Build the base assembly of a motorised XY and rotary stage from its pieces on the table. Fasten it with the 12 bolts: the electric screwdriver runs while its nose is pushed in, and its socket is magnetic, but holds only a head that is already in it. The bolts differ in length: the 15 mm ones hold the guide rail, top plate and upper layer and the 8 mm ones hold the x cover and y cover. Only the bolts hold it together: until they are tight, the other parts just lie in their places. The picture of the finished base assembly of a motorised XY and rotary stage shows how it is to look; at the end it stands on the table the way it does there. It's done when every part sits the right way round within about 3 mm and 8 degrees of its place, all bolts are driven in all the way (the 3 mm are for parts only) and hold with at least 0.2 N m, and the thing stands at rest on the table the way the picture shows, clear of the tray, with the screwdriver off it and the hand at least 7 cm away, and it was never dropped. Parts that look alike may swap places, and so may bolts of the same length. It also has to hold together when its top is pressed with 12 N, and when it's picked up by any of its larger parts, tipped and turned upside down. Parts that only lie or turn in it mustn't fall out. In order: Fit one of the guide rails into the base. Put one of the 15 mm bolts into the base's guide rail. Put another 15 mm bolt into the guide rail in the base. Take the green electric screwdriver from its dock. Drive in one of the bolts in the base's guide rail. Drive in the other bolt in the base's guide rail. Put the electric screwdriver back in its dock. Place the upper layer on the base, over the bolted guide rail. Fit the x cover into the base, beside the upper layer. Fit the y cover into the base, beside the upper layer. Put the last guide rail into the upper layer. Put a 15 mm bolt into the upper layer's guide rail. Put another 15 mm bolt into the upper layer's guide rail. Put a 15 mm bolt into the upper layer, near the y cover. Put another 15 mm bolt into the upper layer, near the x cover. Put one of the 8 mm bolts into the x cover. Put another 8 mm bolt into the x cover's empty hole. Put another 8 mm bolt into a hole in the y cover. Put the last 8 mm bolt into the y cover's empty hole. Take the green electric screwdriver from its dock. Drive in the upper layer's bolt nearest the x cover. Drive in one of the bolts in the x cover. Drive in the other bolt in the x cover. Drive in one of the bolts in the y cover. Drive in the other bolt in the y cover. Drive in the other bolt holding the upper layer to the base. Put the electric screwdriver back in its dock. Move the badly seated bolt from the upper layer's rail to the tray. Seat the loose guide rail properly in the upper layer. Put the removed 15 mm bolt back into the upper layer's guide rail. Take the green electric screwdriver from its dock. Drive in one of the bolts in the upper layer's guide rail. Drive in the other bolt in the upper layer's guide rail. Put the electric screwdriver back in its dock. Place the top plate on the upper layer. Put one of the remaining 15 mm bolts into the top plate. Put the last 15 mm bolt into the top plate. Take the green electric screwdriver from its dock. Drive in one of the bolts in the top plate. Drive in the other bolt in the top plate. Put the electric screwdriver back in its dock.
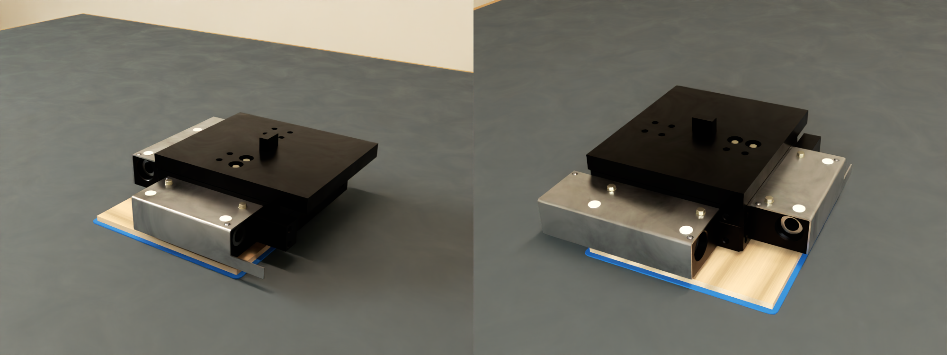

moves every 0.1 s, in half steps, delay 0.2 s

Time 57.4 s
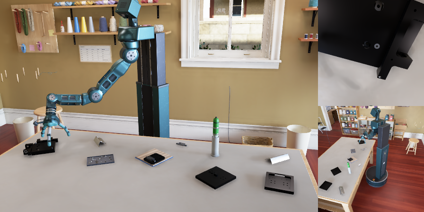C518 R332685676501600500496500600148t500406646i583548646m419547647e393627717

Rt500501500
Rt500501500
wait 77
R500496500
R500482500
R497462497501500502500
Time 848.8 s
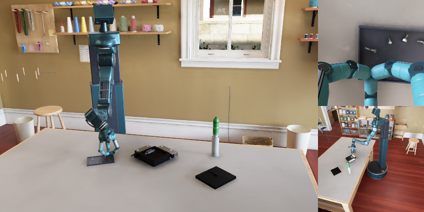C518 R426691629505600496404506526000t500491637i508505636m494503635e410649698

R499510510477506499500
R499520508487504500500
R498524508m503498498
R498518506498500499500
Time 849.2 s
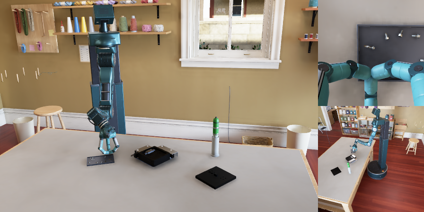C518 R426692631506597476405513529000t500491637i508505636m494503635e410655712

R498512506
hold
R499502504
R500500506
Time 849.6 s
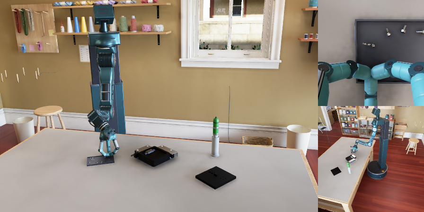C518 R425695632506597475405513529000t500491637i508505636m494503635e410657716

R500498506m502499498
R501496504
R499496504504500501500
R499496504510500503500
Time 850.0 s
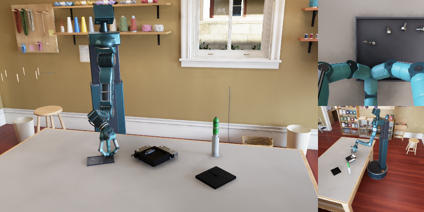C518 R425695633506597475405513529000t500491637i508505636m494503635e411657716

R501496504516500503500
R501496504518500504500
R499498504518500504500
R499498504518500504500i496498498
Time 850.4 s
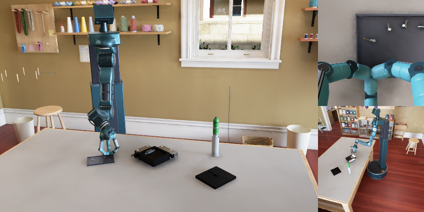C518 R425694634504598482405510530001t500491636i508505636m494504635e411656714

R498498506518500504500i496499498m503498498
R498498506518500504500i496499498
R498500506514500502500i497499498m504498497
R498500506510500503500i497499499
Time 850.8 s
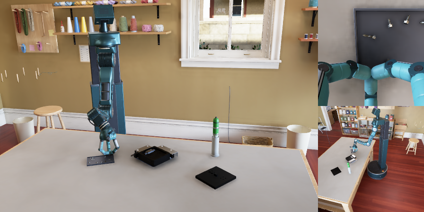C518 R425693635502600494405503531001t500491636i508505636m493504636e411654708

Ri497499499
R499500502i497499499m504498496
Ri497499499m505497495
Ri497499499
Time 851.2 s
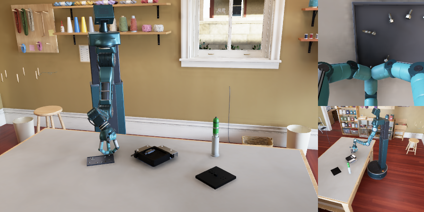C518 R424693636500600500405500531001t500492636i508505636m493504637e411652705

Ri497500499
Rt500502499i497500499
Rt500501500i498500500m504498496
Ri498500500m503498497
Rt500500501i499500500m502499497
Ri499500500
Ri499500500
Ri499500500m501499498
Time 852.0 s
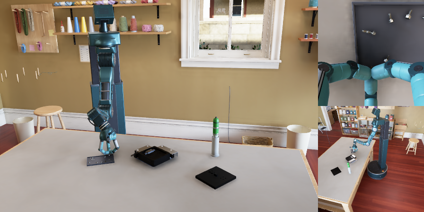C518 R424693636500600500405500531001t500492636i508505636m493504637e411653705

Rm500500501
Rt500499500i501500500m499501502
Rt500498500i501501500m498501501
Rt500500499i500500499m499500501
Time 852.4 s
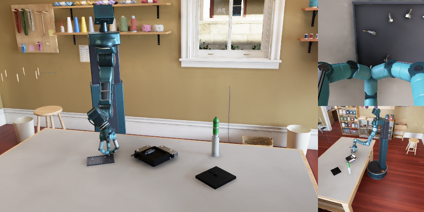C518 R424693636500600500405500531001t500492636i508505636m493504636e411653705

Rt500499500i501501500m499501500
Rt500498500i502501500m498501500
Ri501501500
Rt500498500
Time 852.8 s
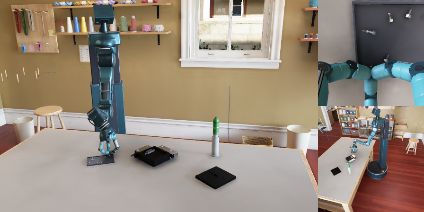C518 R424693636500600500405500531002t500491635i509505636m492505637e411653705

hold
hold
Rt500500501
Ri500500501
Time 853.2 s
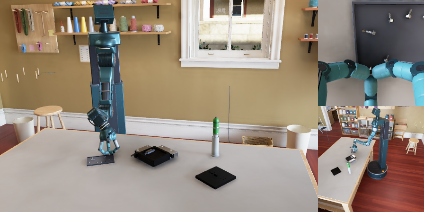C518 R424693636500600500405500531006t500488636i510506636m490506637e411653705

R500502500
R500504500
hold
hold
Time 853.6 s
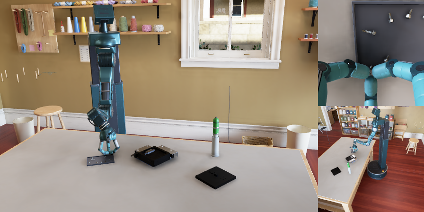C518 R424693636500600500405500531006t500488637i510506637m490506637e411653705

hold
hold
hold
hold
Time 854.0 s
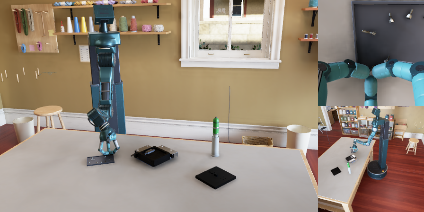C518 R424694636500600500405500531006t500488637i510506637m490506637e411653705

Rt500504500i496498500m504498500
Rt500505500i495497500m505497500
Rt500505500
Rt500501499i498499498m502499498
